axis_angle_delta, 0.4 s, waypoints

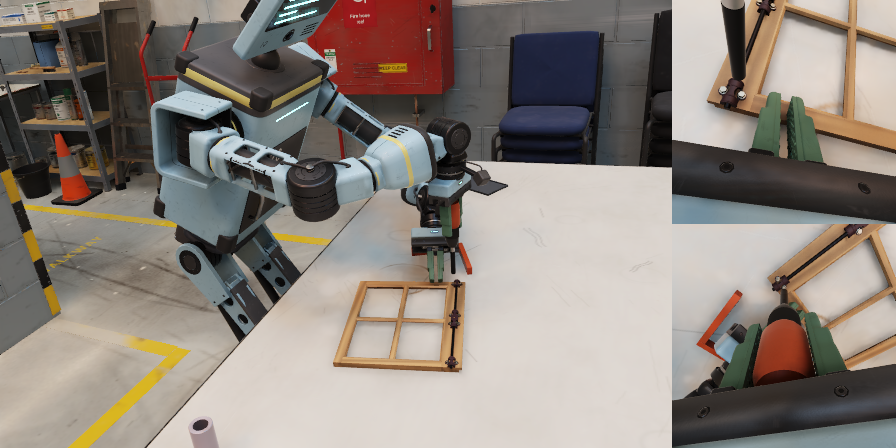R 583 -108 162, 1 0 -100, -20 -98 0, 38. L 540 -105 26, 22 -79 -57, -96 -28 1, 8. Base. Camera 908 -1286 755, -42 81 -42, 91 41 -11

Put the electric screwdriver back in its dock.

right position: -2.6 -6.0 2.3; rotation: -0.01 -0.01 1.00 9.0; gripper: 0.0
left position: -1.0 3.1 2.8; rotation: 0.97 0.22 -0.14 3.6; gripper: 0.9
base: 0.0 0.0 0.0
